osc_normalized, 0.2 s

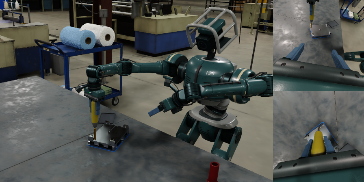R 606 -291 206, 0 0 -100, 1 -100 0, 34. L 513 48 296, 1 -78 -63, -100 -2 0, 90. Base. Camera 1440 791 816, -68 -65 -34, -70 72 3

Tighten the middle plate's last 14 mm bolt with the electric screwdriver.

[0.000, 0.000, 0.000, 0.000, 0.000, 0.000, 1.00, 0.000, 0.000, 0.000, 0.000, 0.000, 0.000, -0.64, 0.000, 0.000, 0.000]
